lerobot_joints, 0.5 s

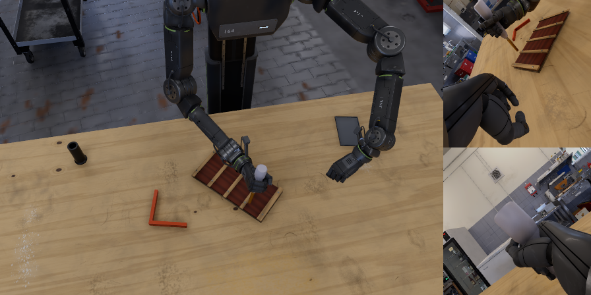R joints 17 10 -38 72 44 21 54, 596 -5 197, 52 86 0, 83 -50 24, 0, tips 30 55 86, 17 30 59, 5 29 59, -7 26 56, -18 25 54. L joints 73 42 -106 63 -46 44 100, 564 231 125, 0 0 -100, -26 97 0, 4, tips 15 -27 90, 15 -52 92, 5 -36 62, -9 -34 56, -18 -33 50. Torso joints 830. Base. Camera 1076 -270 1200, -54 11 -84, 18 98 1
{"right_j1.pos": 16.6, "right_j2.pos": 10.4, "right_j3.pos": -37.5, "right_j4.pos": 71.7, "right_j5.pos": 43.5, "right_j6.pos": 20.6, "right_j7.pos": 53.9, "right_grip.pos": 0, "right_thumb_x.pos": 30.2, "right_thumb_y.pos": 54.7, "right_thumb_z.pos": 85.7, "right_index_x.pos": 16.8, "right_index_y.pos": 30.3, "right_index_z.pos": 59.1, "right_middle_x.pos": 5.2, "right_middle_y.pos": 29.1, "right_middle_z.pos": 58.9, "right_ring_x.pos": -7.4, "right_ring_y.pos": 25.5, "right_ring_z.pos": 55.7, "right_little_x.pos": -17.9, "right_little_y.pos": 24.5, "right_little_z.pos": 53.6, "left_j1.pos": 72.7, "left_j2.pos": 42.1, "left_j3.pos": -105.6, "left_j4.pos": 62.6, "left_j5.pos": -46.1, "left_j6.pos": 44.3, "left_j7.pos": 99.7, "left_grip.pos": 5, "left_thumb_x.pos": 14.8, "left_thumb_y.pos": -27.0, "left_thumb_z.pos": 90.4, "left_index_x.pos": 15.0, "left_index_y.pos": -51.5, "left_index_z.pos": 91.9, "left_middle_x.pos": 5.3, "left_middle_y.pos": -36.3, "left_middle_z.pos": 62.2, "left_ring_x.pos": -8.5, "left_ring_y.pos": -33.7, "left_ring_z.pos": 55.5, "left_little_x.pos": -17.6, "left_little_y.pos": -33.2, "left_little_z.pos": 50.3, "t1.pos": 829.7, "forward.pos": 0.0, "left.pos": 0.0, "turn_left.pos": 0.0}

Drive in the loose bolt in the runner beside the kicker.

{"right_j1.pos": 15.5, "right_j2.pos": 14.7, "right_j3.pos": -38.3, "right_j4.pos": 73.5, "right_j5.pos": 46.4, "right_j6.pos": 21.5, "right_j7.pos": 61.0, "right_grip.pos": 0, "right_thumb_x.pos": 28.7, "right_thumb_y.pos": 59.0, "right_thumb_z.pos": 83.3, "right_index_x.pos": 18.4, "right_index_y.pos": 38.4, "right_index_z.pos": 46.1, "right_middle_x.pos": 4.1, "right_middle_y.pos": 39.1, "right_middle_z.pos": 46.9, "right_ring_x.pos": -9.0, "right_ring_y.pos": 36.3, "right_ring_z.pos": 42.9, "right_little_x.pos": -18.8, "right_little_y.pos": 32.5, "right_little_z.pos": 38.6, "left_j1.pos": 72.7, "left_j2.pos": 42.1, "left_j3.pos": -105.6, "left_j4.pos": 62.6, "left_j5.pos": -46.1, "left_j6.pos": 44.2, "left_j7.pos": 99.8, "left_grip.pos": 6, "left_thumb_x.pos": 14.9, "left_thumb_y.pos": -27.1, "left_thumb_z.pos": 90.4, "left_index_x.pos": 14.9, "left_index_y.pos": -51.6, "left_index_z.pos": 91.8, "left_middle_x.pos": 5.4, "left_middle_y.pos": -36.3, "left_middle_z.pos": 62.3, "left_ring_x.pos": -8.5, "left_ring_y.pos": -33.7, "left_ring_z.pos": 55.6, "left_little_x.pos": -17.5, "left_little_y.pos": -33.2, "left_little_z.pos": 50.4, "t1.pos": 829.8, "forward.pos": 0.0, "left.pos": 0.0, "turn_left.pos": 0.0}
